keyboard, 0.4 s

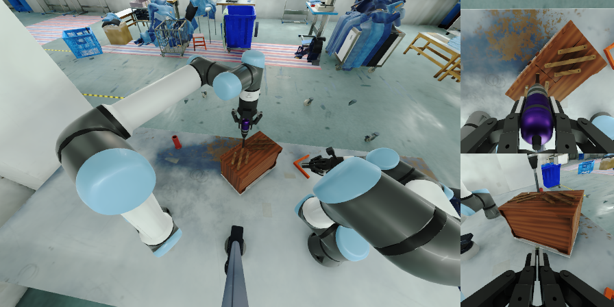R 377 642 412, -88 40 24, 35 20 92, 2. L 71 491 535, -1 100 -2, 99 1 -14, 36. Camera 856, 0 80 60, 100 0 0

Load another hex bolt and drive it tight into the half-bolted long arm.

R> a52 r13 w15 i11 q1 j8 x1 L> x10
